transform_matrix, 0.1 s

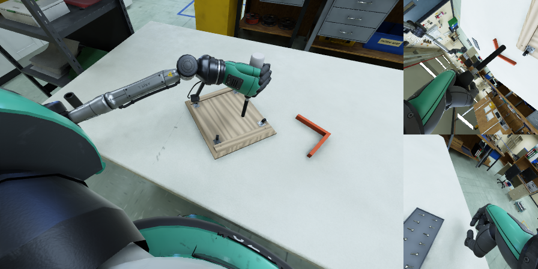R 475 -695 104, -4 0 -100, 71 -71 -3, 2, tips 17 35 106, 18 60 108, 7 44 74, -10 40 66, -21 39 60. L 534 65 251, 90 -41 -14, 43 89 15, 0, tips 35 -63 103, 20 -37 69, 5 -36 69, -9 -31 66, -21 -30 64. Base. Head 27 52. Camera 104 32 562, 48 28 -83, 45 -89 -4
right matrix: 0.708 0.705 -0.039 0.475 0.706 -0.708 0.000 -0.695 -0.028 -0.027 -0.999 0.104; gripper: 0.002; thumb: 0.017 0.035 0.106; index: 0.018 0.060 0.108; middle: 0.007 0.044 0.074; ring: -0.010 0.040 0.066; little: -0.021 0.039 0.060
left matrix: -0.060 0.429 0.901 0.534 0.191 0.891 -0.411 0.065 -0.980 0.148 -0.135 0.251; gripper: 0.000; thumb: 0.035 -0.063 0.103; index: 0.020 -0.037 0.069; middle: 0.005 -0.036 0.069; ring: -0.009 -0.031 0.066; little: -0.021 -0.030 0.064
base: 0.000 0.000 0.000
head: 0.470 0.908

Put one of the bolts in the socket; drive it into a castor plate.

right matrix: 0.708 0.705 -0.039 0.475 0.706 -0.709 -0.002 -0.694 -0.029 -0.026 -0.999 0.106; thumb: 0.017 0.034 0.106; ring: -0.010 0.040 0.065; little: -0.021 0.039 0.059
left matrix: -0.064 0.431 0.900 0.533 0.191 0.891 -0.413 0.067 -0.979 0.146 -0.139 0.252; thumb: 0.035 -0.066 0.102; index: 0.021 -0.047 0.057; middle: 0.005 -0.043 0.056; ring: -0.010 -0.039 0.050; little: -0.022 -0.039 0.048
